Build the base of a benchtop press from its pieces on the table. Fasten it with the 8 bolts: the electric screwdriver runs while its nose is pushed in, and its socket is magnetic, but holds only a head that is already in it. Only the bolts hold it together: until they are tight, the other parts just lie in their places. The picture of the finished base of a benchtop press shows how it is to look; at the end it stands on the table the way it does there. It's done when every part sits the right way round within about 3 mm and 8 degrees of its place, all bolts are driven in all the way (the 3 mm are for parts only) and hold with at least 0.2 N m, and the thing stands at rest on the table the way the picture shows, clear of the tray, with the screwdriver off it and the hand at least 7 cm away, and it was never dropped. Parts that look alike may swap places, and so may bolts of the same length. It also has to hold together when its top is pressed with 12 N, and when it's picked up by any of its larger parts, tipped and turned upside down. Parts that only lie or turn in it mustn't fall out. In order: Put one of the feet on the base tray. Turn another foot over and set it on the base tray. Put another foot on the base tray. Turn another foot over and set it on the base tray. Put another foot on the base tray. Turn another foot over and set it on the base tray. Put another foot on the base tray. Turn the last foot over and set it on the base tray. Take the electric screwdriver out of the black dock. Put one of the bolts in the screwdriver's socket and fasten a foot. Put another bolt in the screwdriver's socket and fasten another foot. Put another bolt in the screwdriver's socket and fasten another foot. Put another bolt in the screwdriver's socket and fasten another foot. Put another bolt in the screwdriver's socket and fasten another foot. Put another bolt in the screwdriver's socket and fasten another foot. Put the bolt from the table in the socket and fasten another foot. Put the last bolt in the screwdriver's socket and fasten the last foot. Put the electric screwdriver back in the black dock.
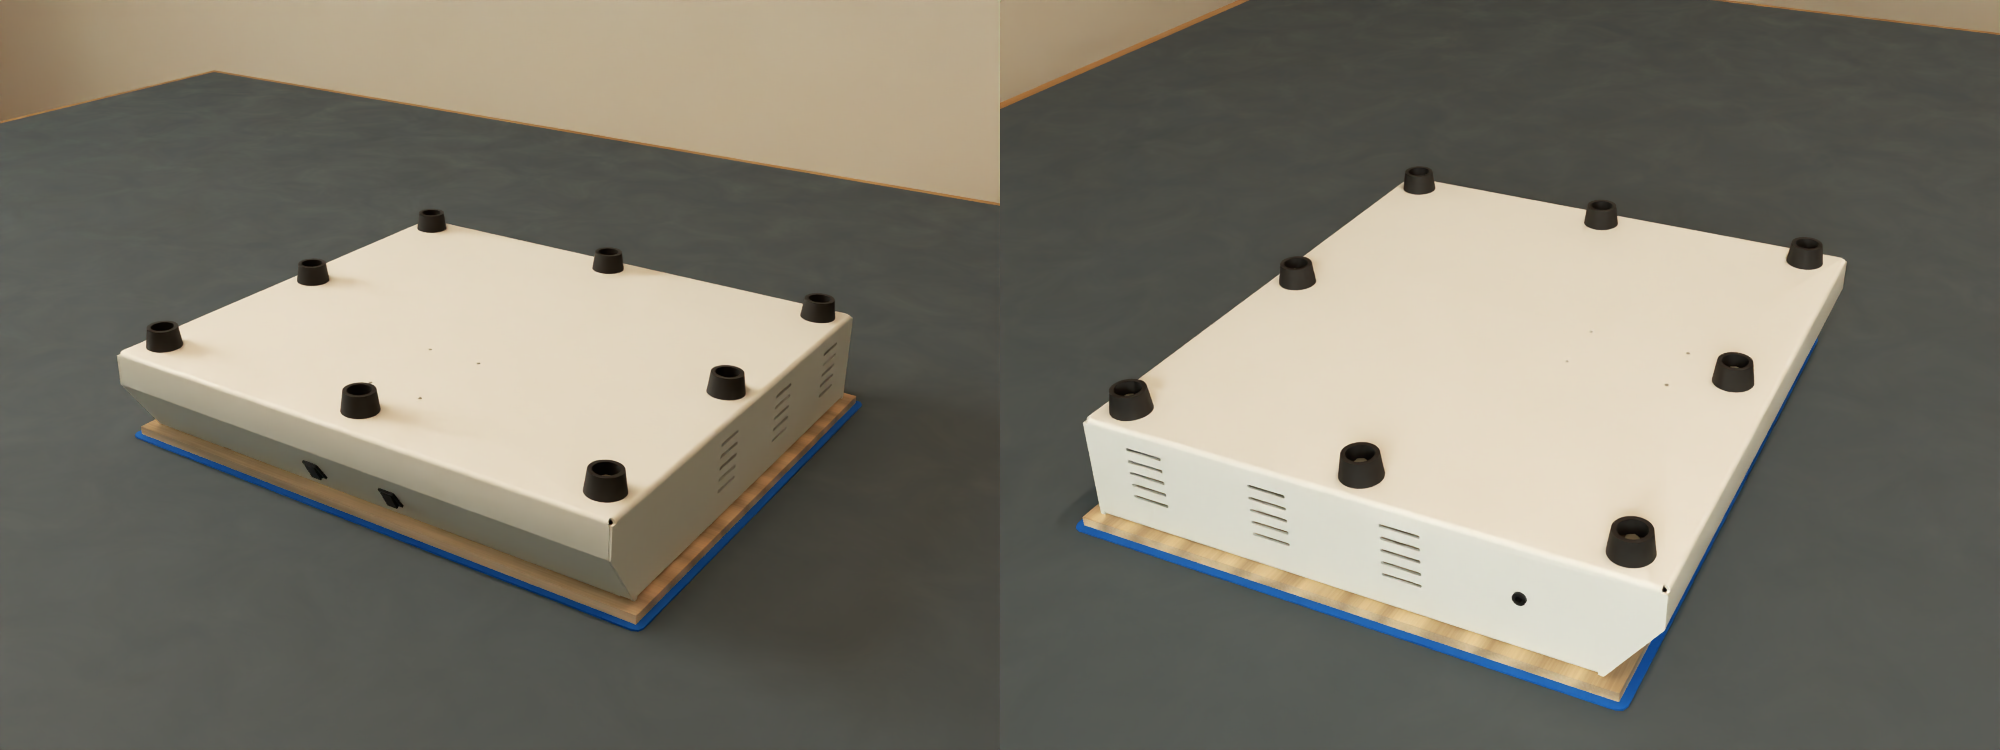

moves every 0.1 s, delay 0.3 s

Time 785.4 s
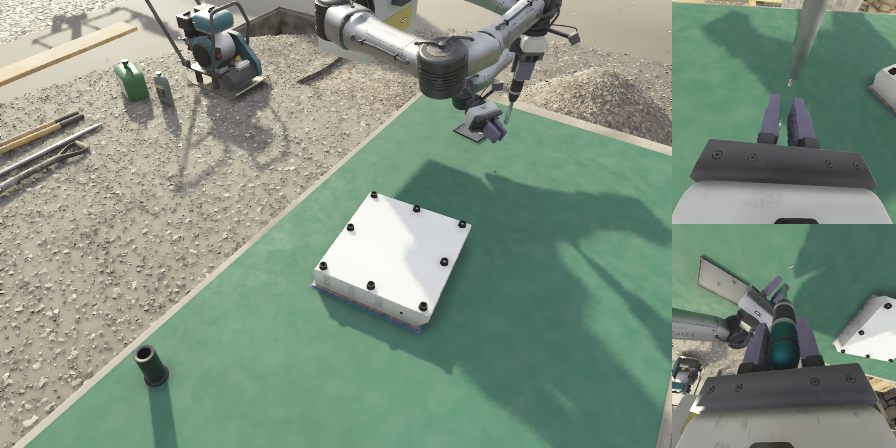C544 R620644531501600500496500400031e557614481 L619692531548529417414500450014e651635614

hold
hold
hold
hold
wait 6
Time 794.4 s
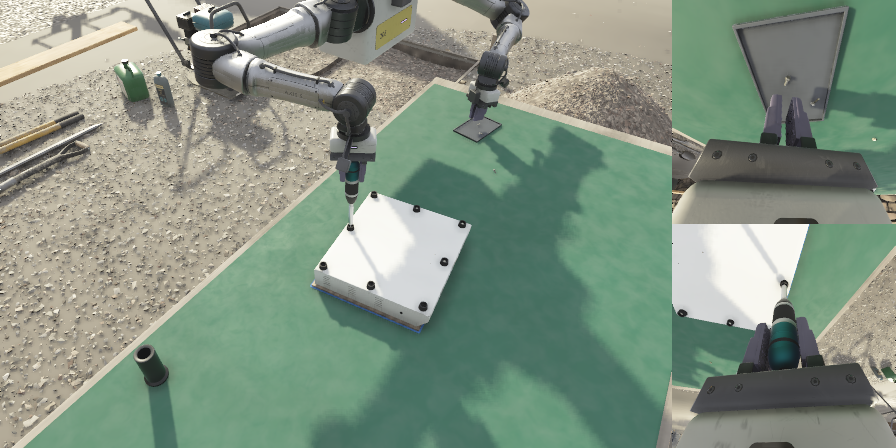C544 R510664450499600499400499504031e436611486 L617711587492600496544500410010e651655664

R500501500
R500501500
hold
hold
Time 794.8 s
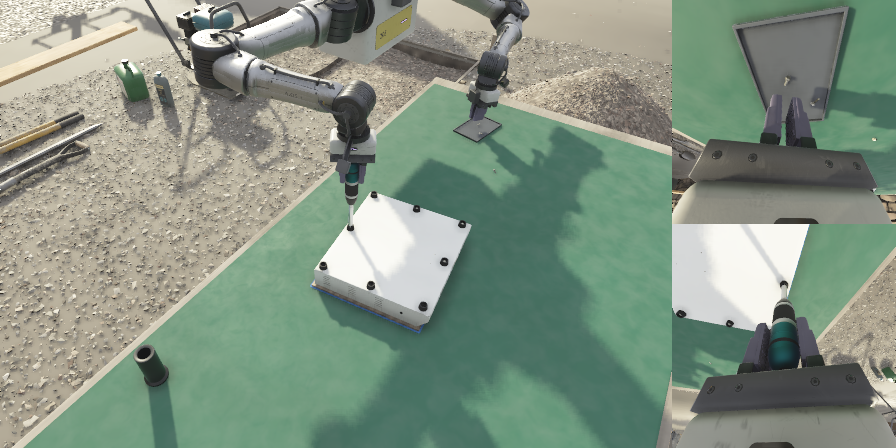C544 R510665450499600499400499504031e436611486 L617711587492600496544500410010e651655664

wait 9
R500500499
hold
R500500499
R500501500
R500501500
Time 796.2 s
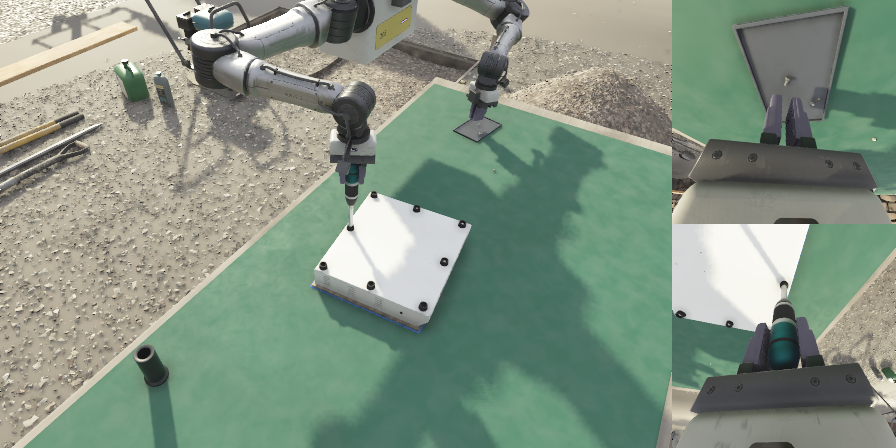C544 R510665450499600499400499504031e436611486 L617711587492600496544500410010e651655664

hold
R500500500
hold
R500500500
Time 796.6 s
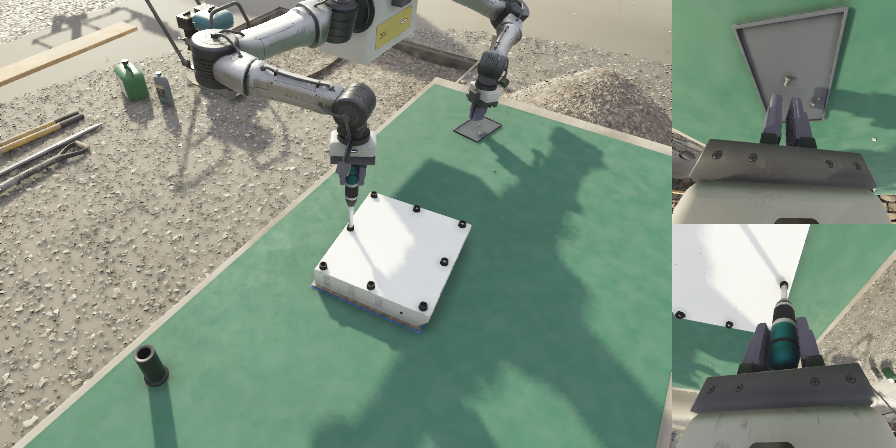C544 R510666450499600499400499504031e436611486 L617711587492600496544500410010e651655664

R500500500
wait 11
R499500500
R499500501
R500500501500500500500
R500500501
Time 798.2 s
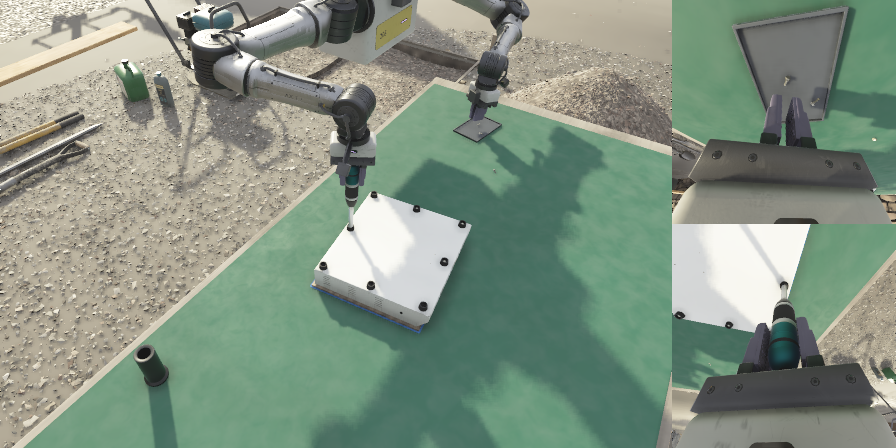C544 R510666450499600499400499504031e436611486 L617711587492600496544500410010e651655664

hold
hold
R500500500
hold
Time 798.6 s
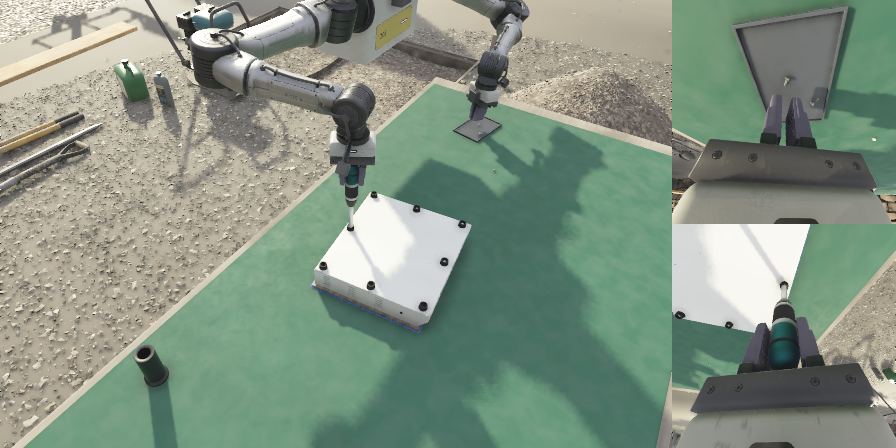C544 R510666450499600498400499504031e436611487 L617711587492600496544500410010e651655664

R500500499
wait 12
R500501500
R500502500
R500503500
R500504500
R500504501
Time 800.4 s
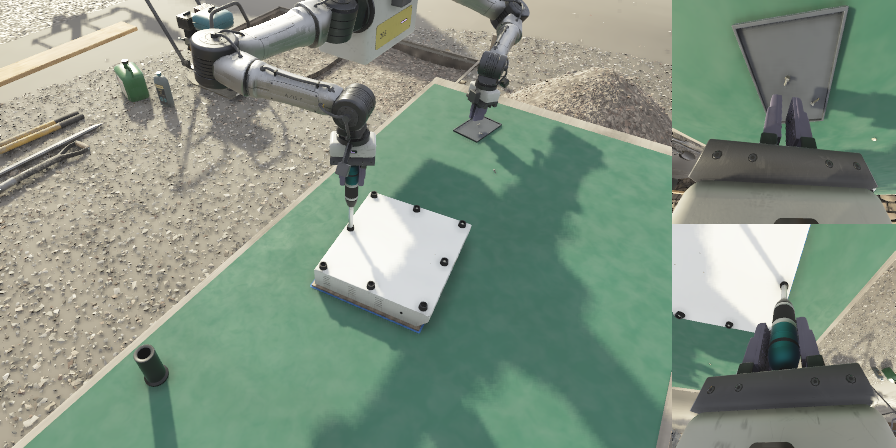C544 R510666450499600499400499504031e436611486 L617711587492600496544500410010e651655664

R500504501
R500504501
hold
R500504501
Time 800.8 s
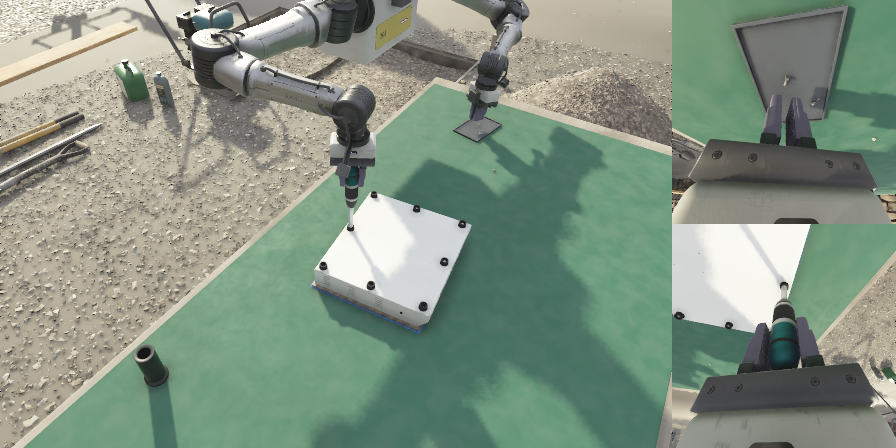C544 R510667450499600499400499504031e436611486 L617711587492600496544500410010e651655664

hold
hold
R500504501
hold
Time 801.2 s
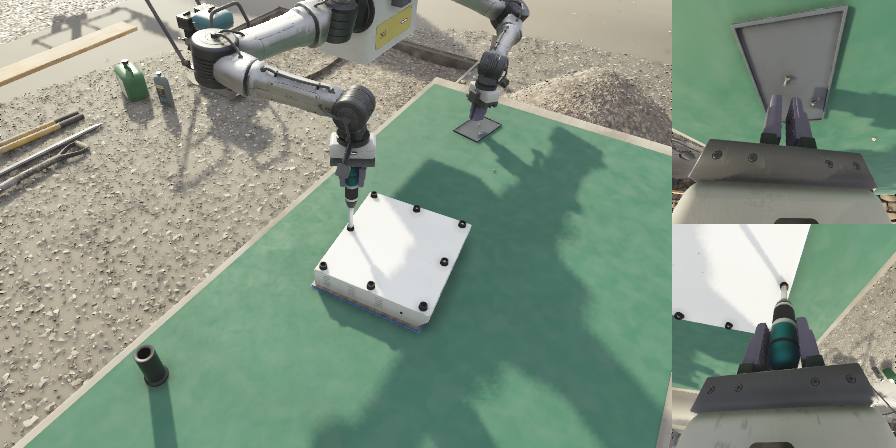C544 R510667450499600499400499504031e436611486 L617711587492600496544500410010e651655664

hold
hold
R500504501
hold
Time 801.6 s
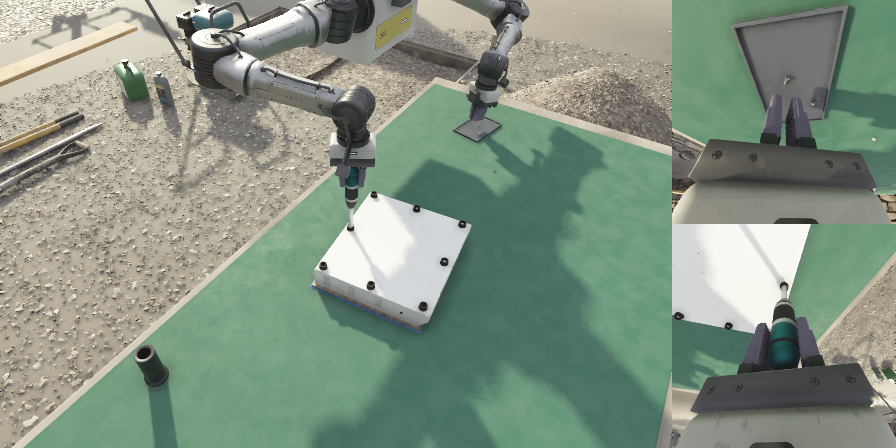C544 R510667450499600499400499504031e436611486 L617711587492600496544500410010e651655664

hold
hold
hold
hold
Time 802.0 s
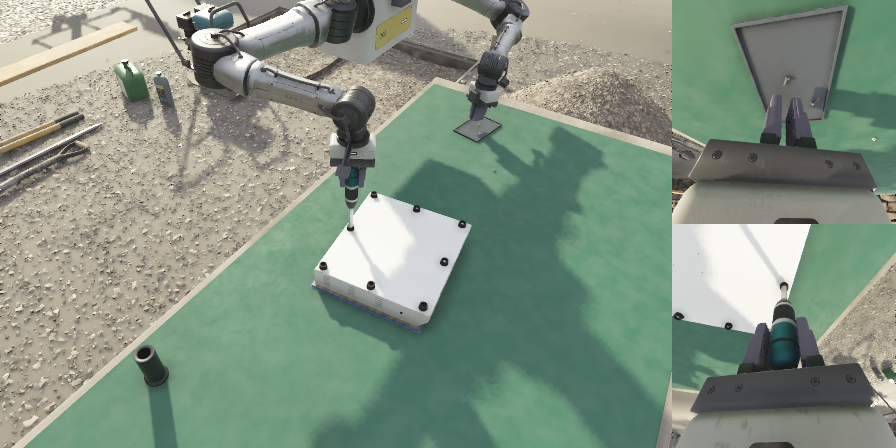C544 R510667450499600499400499504031e436611486 L617711587492600496544500410010e651655664

R500504501
hold
hold
hold
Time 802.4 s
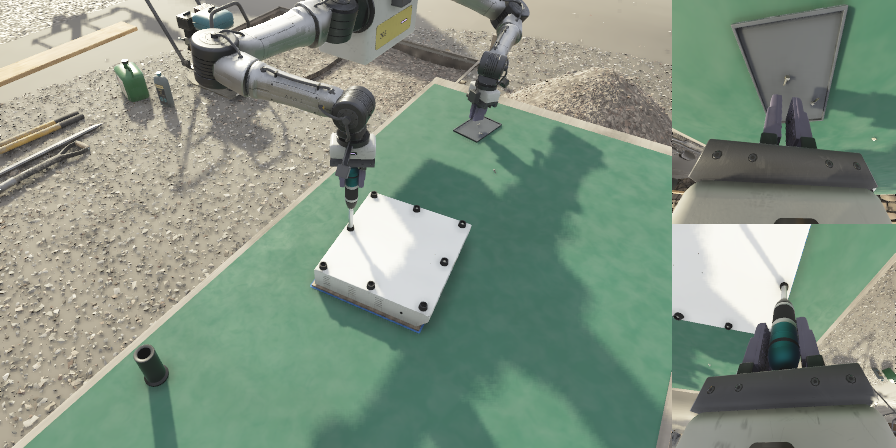C544 R510667450499600499400499504031e436611486 L617711587492600496544500410010e651655664

R500504501
hold
hold
R500504501
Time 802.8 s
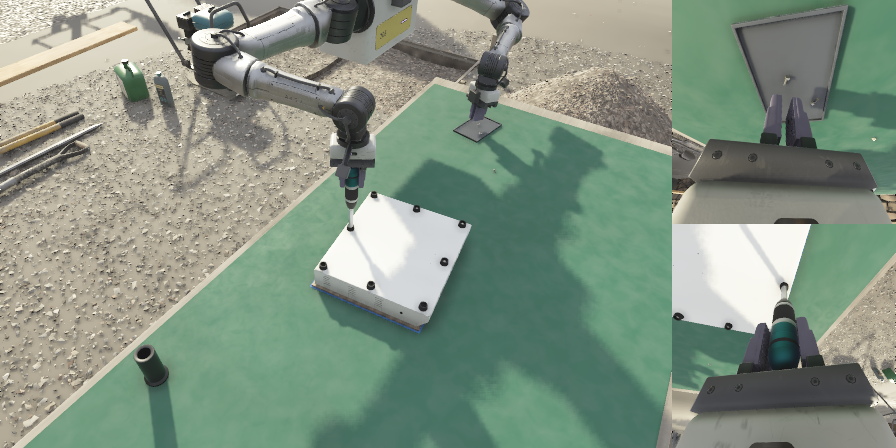C544 R510668450499600499400499504031e436611486 L617711587492600496544500410010e651655664

hold
hold
hold
hold
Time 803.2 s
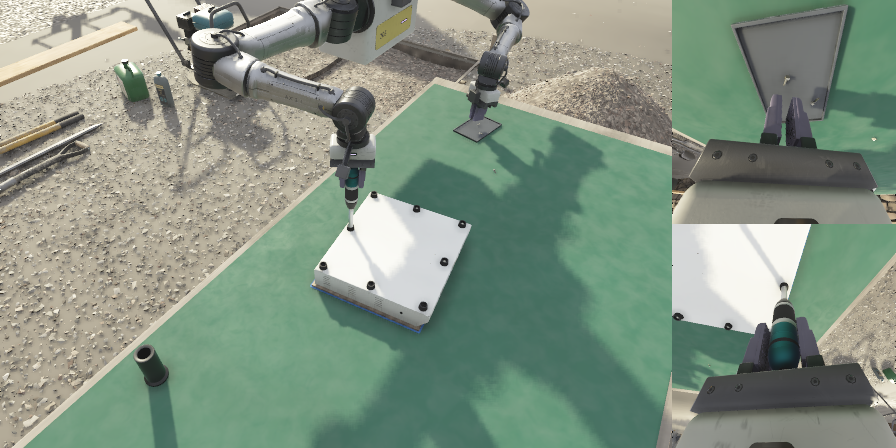C544 R510668450499600499400499504031e436611486 L617711587492600496544500410010e651655664

hold
hold
hold
hold
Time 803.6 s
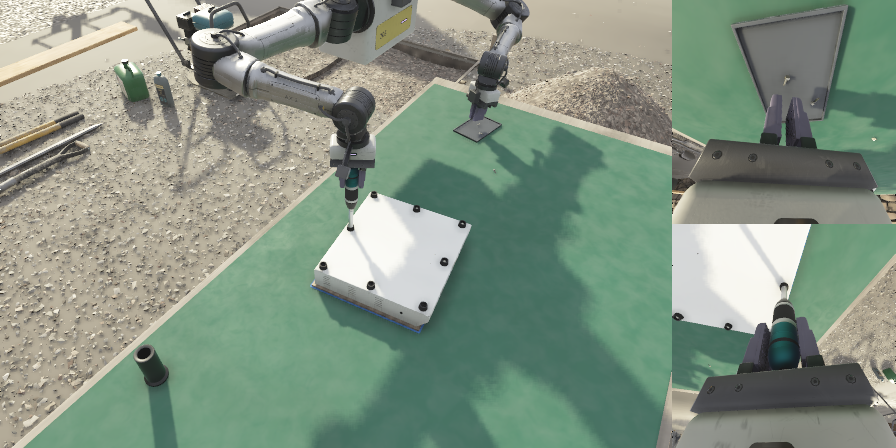C544 R510668450499600499400499504031e436611486 L617711587492600496544500410010e651655664

hold
hold
hold
hold
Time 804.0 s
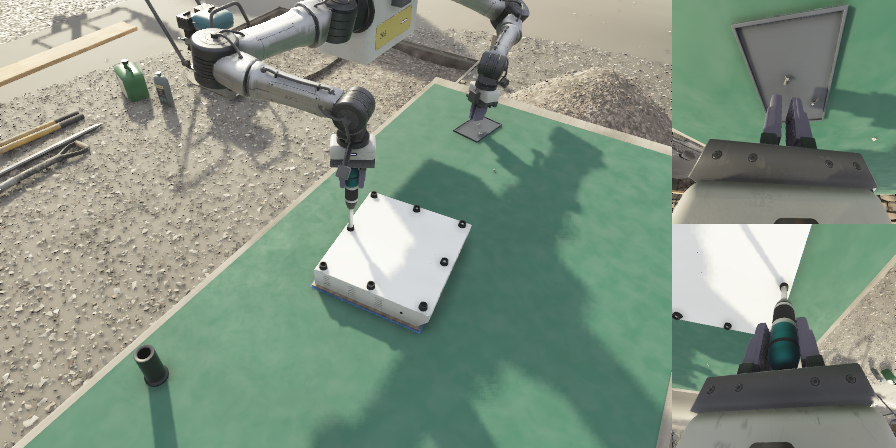C544 R510668450499600499400499503031e436611486 L617711587492600496544500410010e651655664

hold
hold
hold
hold
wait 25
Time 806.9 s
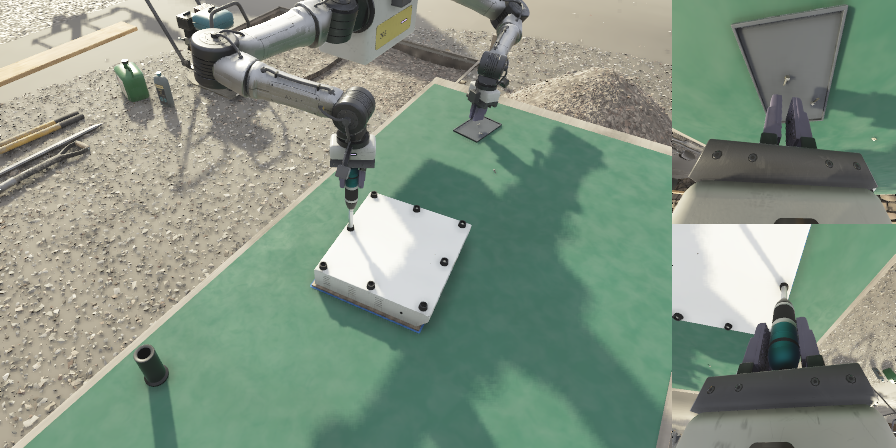C544 R510668450499600499400499504031e436611486 L617711587492600496544500410010e651655664

hold
hold
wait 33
R500500501 L500503501500501500500
R500495501 L500506502500504500500
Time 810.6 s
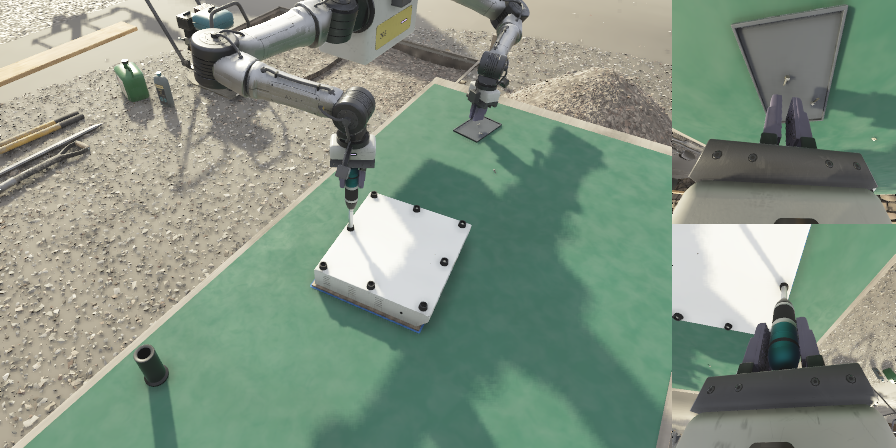C544 R510668450499600499400499504031e436611486 L617711587492600496544500410010e651655664

R500490501 L499509502500506500500
R500483500e499503501 L499512502500507500500
R500481500 L499513500500505500500e498501499
R500484500e499501501 L500512500500503500500
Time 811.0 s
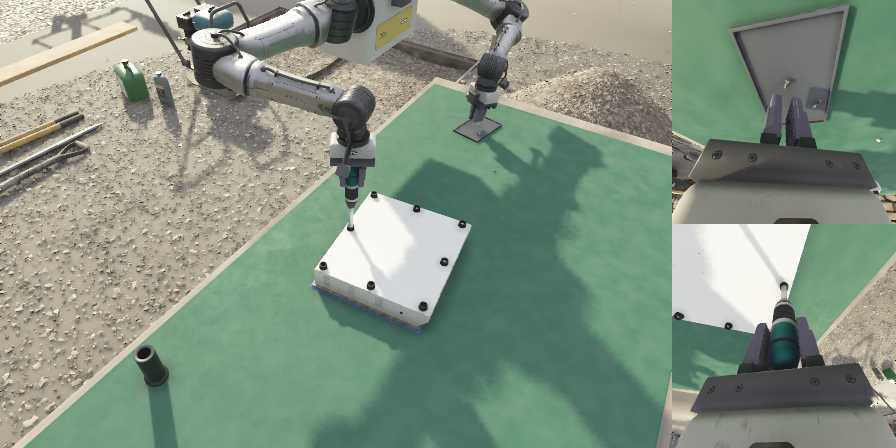C544 R510667450499600498400499504031e436611486 L617712587492600497540500408010e651656664

R500487499 L500509500e497501500
R499491500e499504500 L500507501
R500493500
L500502500
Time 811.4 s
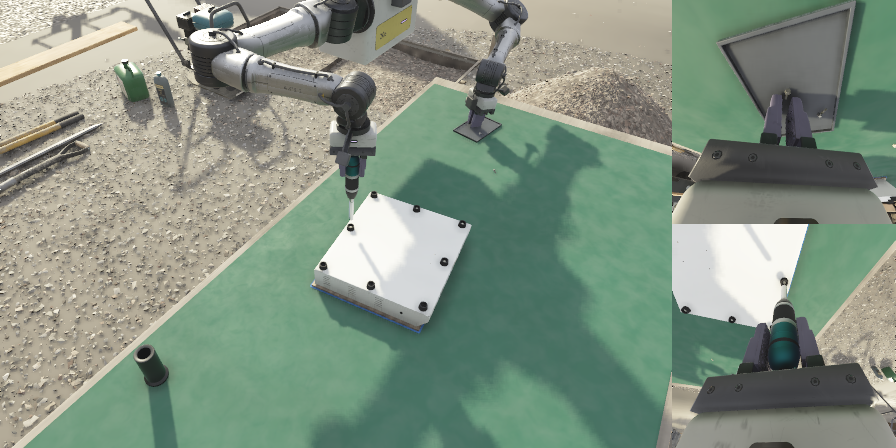C544 R510660451499600499400499503031e436611487 L617718587492600497534500406010e651657664

hold
hold
hold
hold
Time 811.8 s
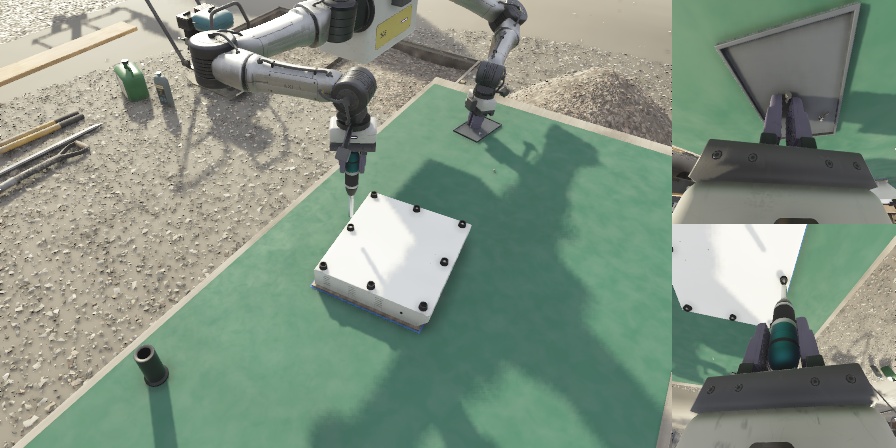C544 R510658451499600499400499504031e436612487 L617718588492600497534500406010e650658664

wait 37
L500502500500500501490
hold
hold
hold
hold
hold
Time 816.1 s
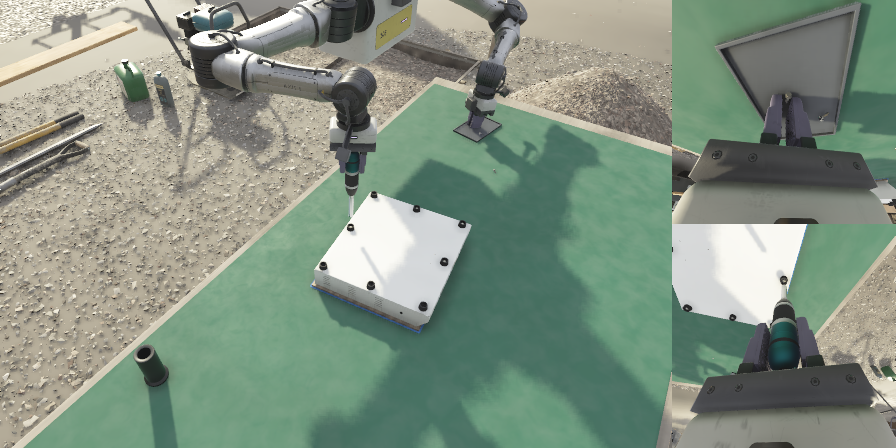C544 R510658451499600499400499504031e436612487 L617718588492600498534501406006e650658664

R500499499 L500501499
R504498500500497500500 L500496499
R509498501500494500500 L500490499500500499500
R514498501500490500500 L500485497500501498500
R518498502500487500500 L500485494501504497500
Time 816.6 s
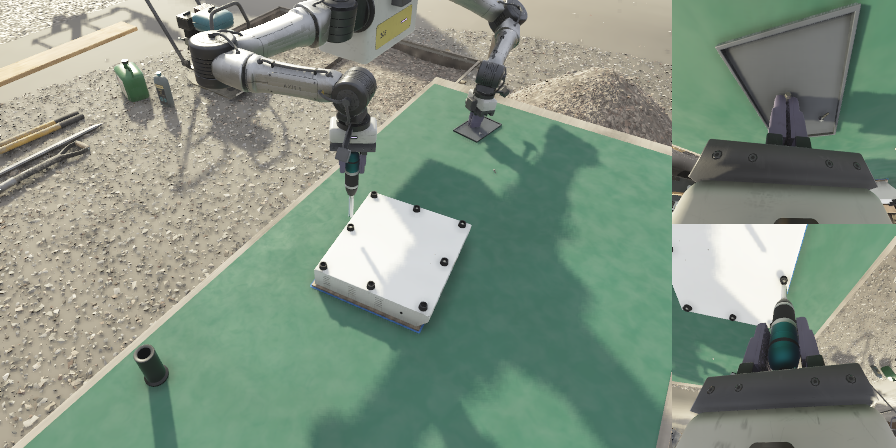C544 R510658451499600499400499504031e436612487 L617718588492600498534501406002e650657664

R521496502500485500500 L499490489502506494500
R524496502500483500500 L498494485502508492500
R525496502500482500500 L498496483501509491500
R526497503500482499500 L499496482500510490500
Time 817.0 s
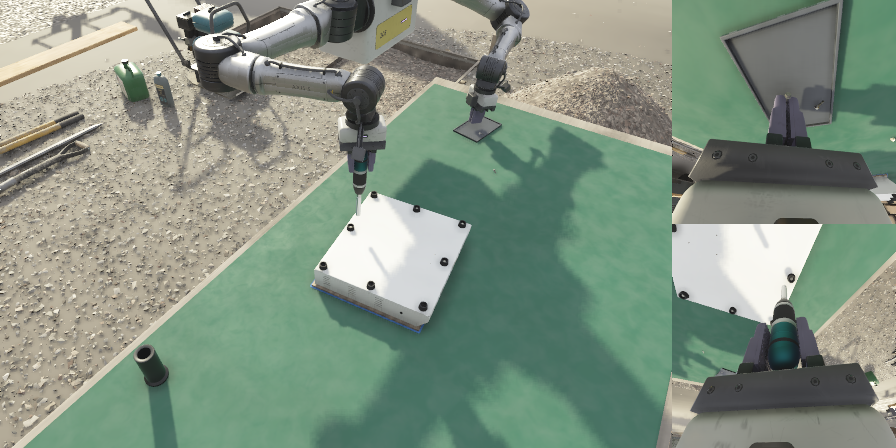C544 R515657452499600499401499489031e440612483 L617713586494600498532500405002e651655662

R526497504500482499500 L498496482499510490500
R524497504500482500500 L497495482498509491500
R524496505500482500500 L498496482498509491500
R525496506500483500500e520499488 L498496481497509490500
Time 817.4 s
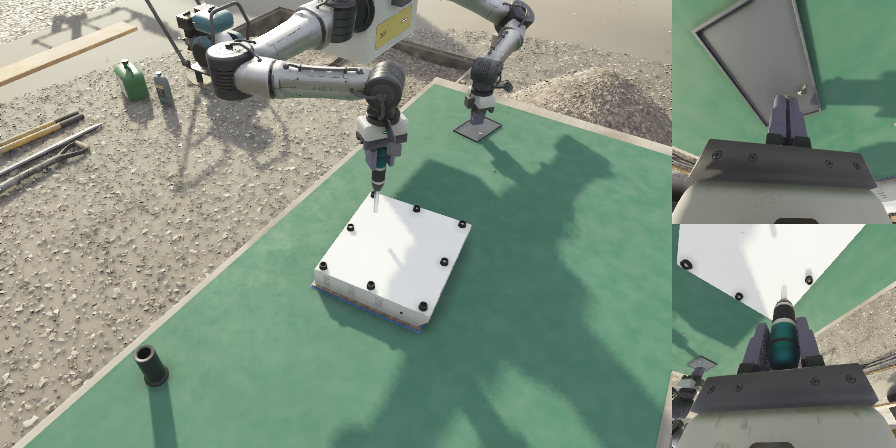C544 R526656453500600499407500463031e448614477 L616711579508600500518499402002e652655651

R525496506500482500500 L498496481497509490500
R524497506500482500500 L498496481497509490500
R523497507500482500500 L498496482497509491500
R523496508500482500500 L498494481496509491500
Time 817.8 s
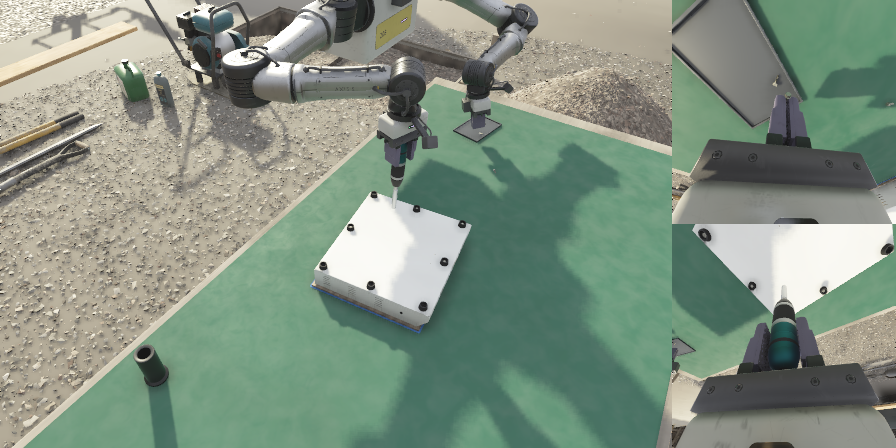C544 R537655456500600499420500439031e457615472 L615709571522597495504494400002e652654640

R524497509500483499500 L498494481496509490500
R524497509500482499500e522499492 L498495481496509490500
R523496510500482500500 L497495481496510491500
R523496510499482500500 L497495480496510491500
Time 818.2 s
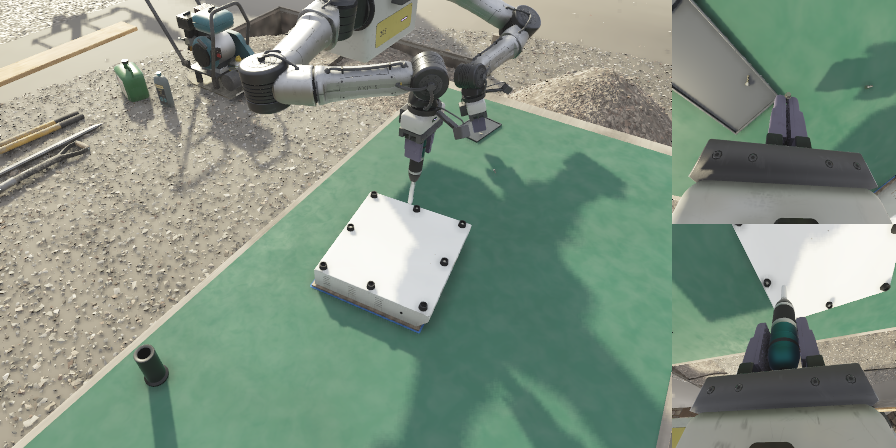C544 R547654459500600499440500420031e466616468 L615707563535593487489490401002e650652632

R524497511500482500500 L497495481496509490500
R523497512500483500500 L497494481496509490500
R522496513500483500500e522498495 L498494481496509491500
R522496514500482500500 L498495481496509491500
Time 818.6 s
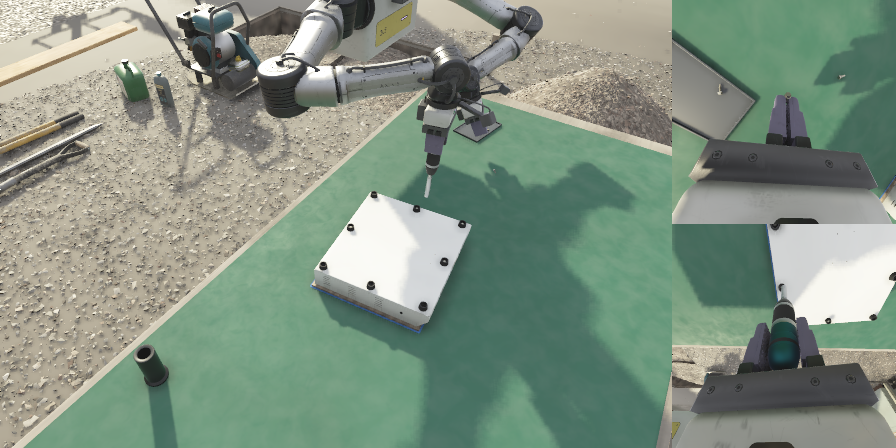C544 R558652464501600499465500406031e476616465 L614705554545586476473488405002e649650624

R522496514500482500500 L497495481496509491500
R521497514500482500500 L497495481497509490500
R521496515500482499500 L497494481496509490500
R521496516500482500500 L497494481496509491500
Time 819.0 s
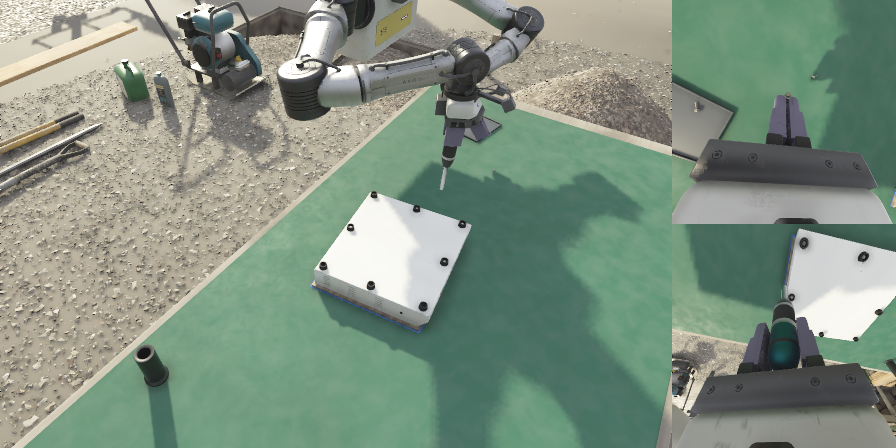C544 R568651470501600500491500400031e486616463 L613702546553577464458487410002e647648617

R520497516500482500500e523497499 L497494482496509491500
R520497516500482500500 L497494482496510491500
R519496517500482500500 L496495481496510491500
R519497518500482500500 L496495481496509491500
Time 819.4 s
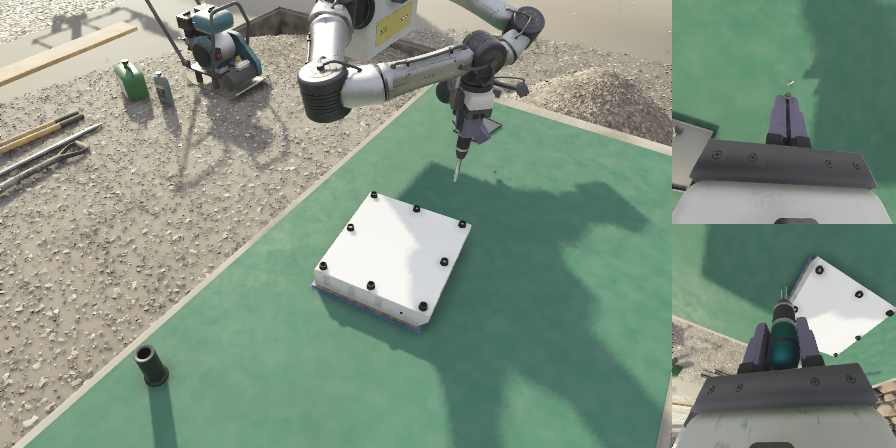C544 R577650477501600500519500402031e497617462 L612700538558566453445490417002e645645610

R519496519500483499500 L496494481495509491500
R519497519500482499500 L496494480494510492500
R518496519500482500500e523496502 L496494480494510492500
R517496520500482500500 L495494481494509492500e497496489
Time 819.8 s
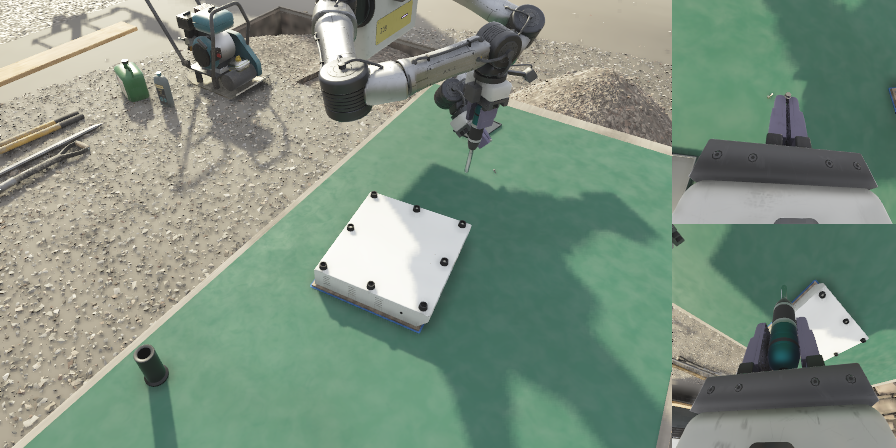C544 R585649484501600500545500411031e507616462 L610697529559555441432494427002e642642604

R516495520500482500500 L495493482494509493500
R516495521500482500500 L496493483494509494500
R516498522500482500500 L497496486494507495500
R516497522500483500500 L497497490495506497500
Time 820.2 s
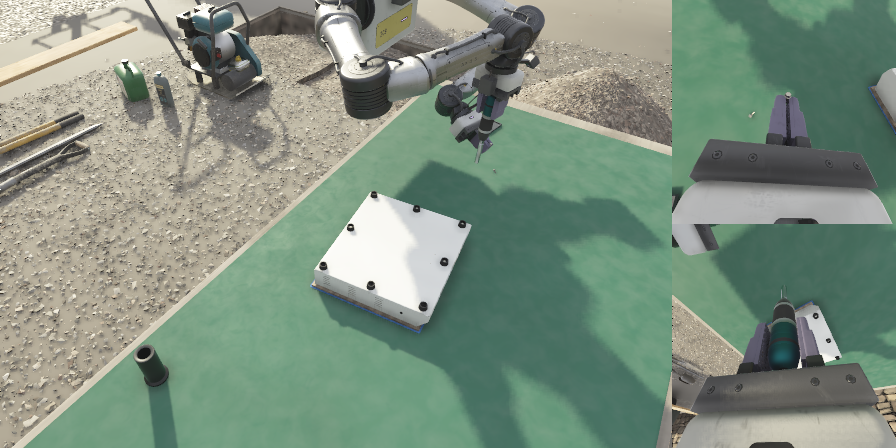C544 R593648493501600501568500426031e517615463 L608695521556542428422498438002e641641600

R515496521500483500500 L498498492497505498500
R515496520500483500500 L499498494498503498500
R513497518500485500500
R511498515500487500500
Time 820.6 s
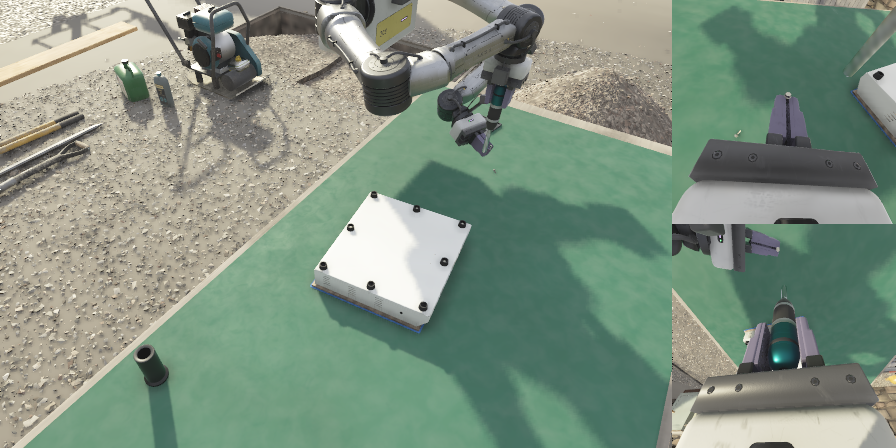C544 R599646503501600501585500447031e528615466 L607693514550531419415499447002e640639597

R508499511500491500500 L500500500
R506499508500494500500
hold
hold
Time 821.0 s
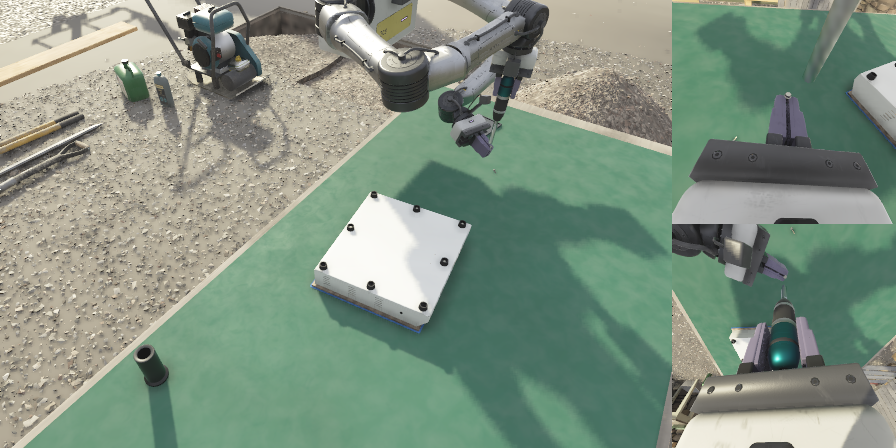C544 R605645511500600501595500469031e536614469 L607692513549529418414500449002e639639597

hold
hold
hold
hold
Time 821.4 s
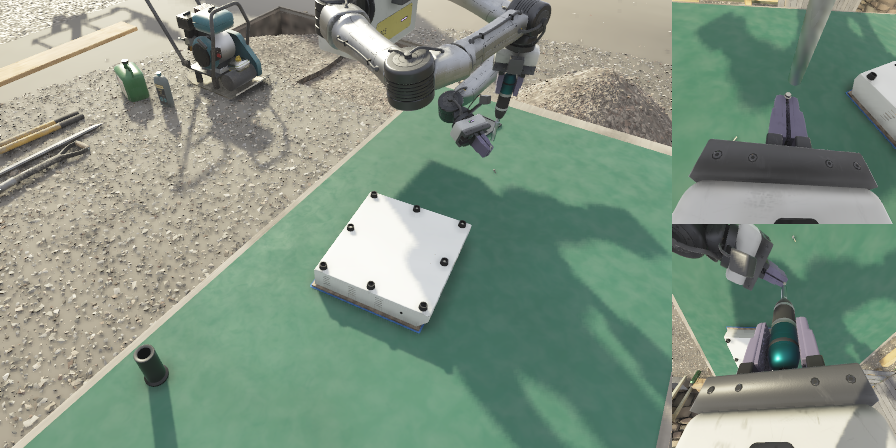C544 R607645513500600501596500474031e539615470 L607692513549529418414500449002e639639597

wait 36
R501501500
R501506500
R501508500
R501506500
R500504500 L500499500
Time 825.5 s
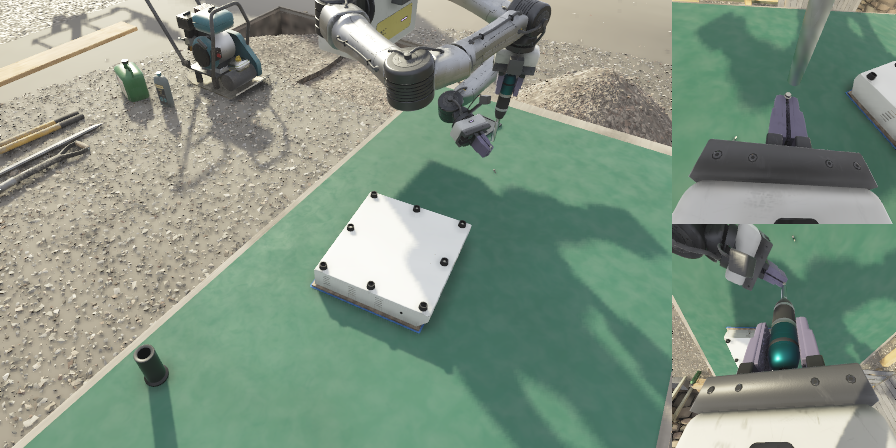C544 R607646513500600501596500474031e539615470 L607692513549529418414500449002e639639597

R500503500
R500502499
R500502500
R500502500
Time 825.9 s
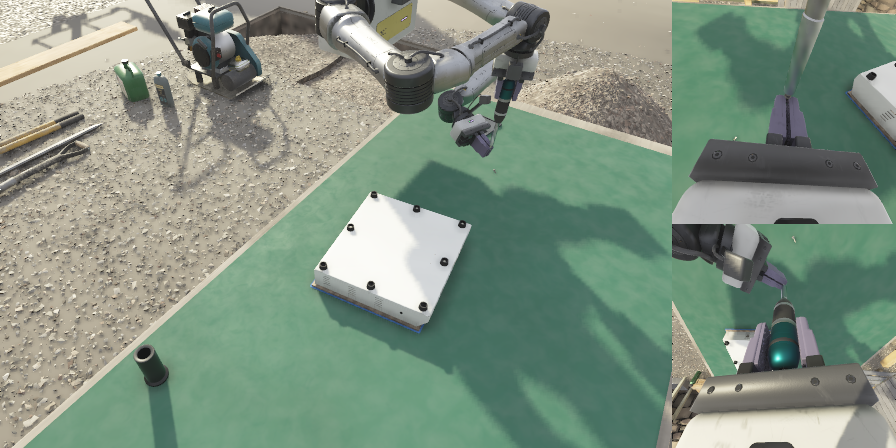C544 R607649513500600501596500474031e539616470 L607692513549529418414500449002e639639597

hold
R500501499
hold
R500501500500502500500
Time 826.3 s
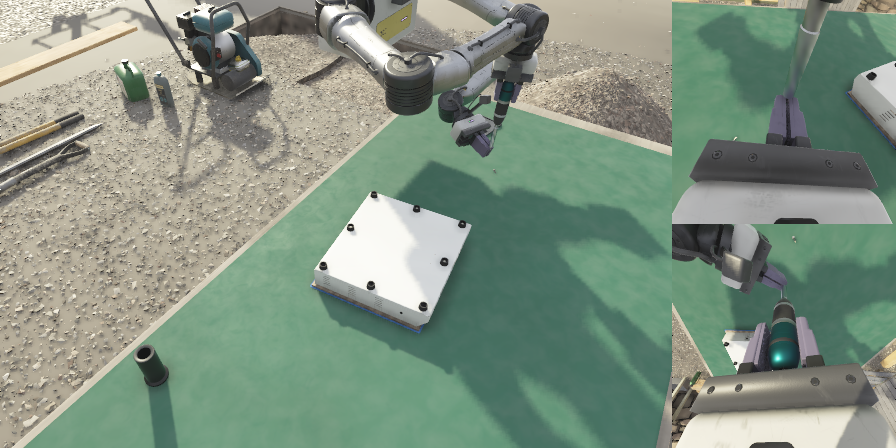C544 R607650513500600501596500474031e538617470 L607692513549529418414500449002e639639597

R500501500500507500500
R500500500500512500500 L500499500499500500500
R500500500500516500500e499497500
R501500500500518500500
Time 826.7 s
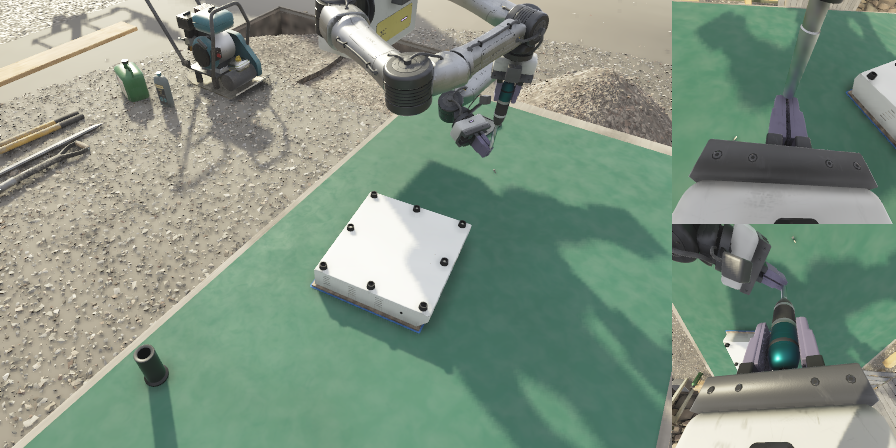C544 R607650513500600501596500471031e538617470 L607692513548530418414500449002e639639597

R501501500500519500500
R500502500500519500500
R500500500500519499500
R500500500500519499500
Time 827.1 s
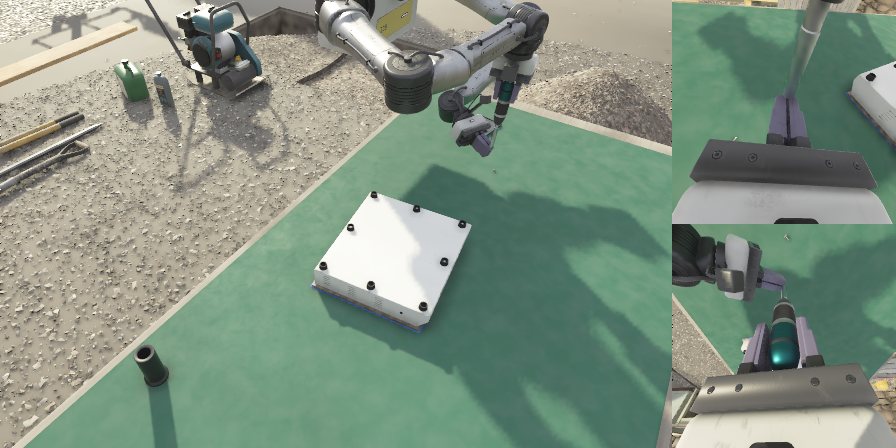C544 R607650513501600501586500448031e538616470 L607692513548529417414499449001e639638597

R500500500500519500500
R501500500500519500500e500497499
R501500500500519500500
R500499500500519499500
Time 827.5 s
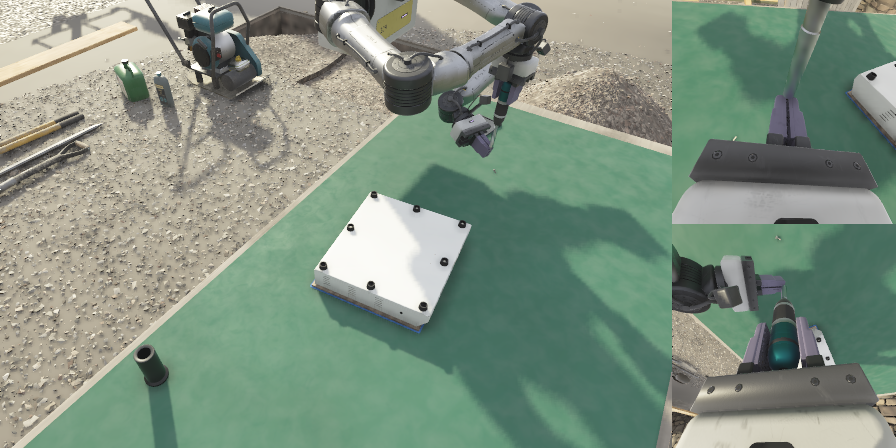C544 R607650513501600501567500426031e538617470 L607692513548529418414499449002e639638597

R501499500499519499500
R501501500500519500500
R500501500500519499500
R500500500500519499500
